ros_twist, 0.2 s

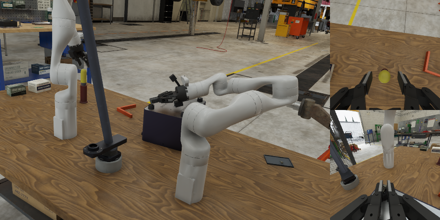R 314 27 197, -68 68 -28, 72 69 -8, 8. L 406 618 239, 49 8 -87, 16 -99 0, 57. Camera -730 -706 627, 79 51 -35, 57 -82 10

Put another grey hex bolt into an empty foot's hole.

right_twist: {linear: {x: 0.003, y: 0.000, z: -0.016}, angular: {x: 0.00, y: 0.00, z: 0.00}}
right_gripper: {position: 0.000}
left_twist: {linear: {x: 0.000, y: 0.000, z: 0.000}, angular: {x: 0.00, y: 0.00, z: 0.00}}
left_gripper: {position: 0.057}
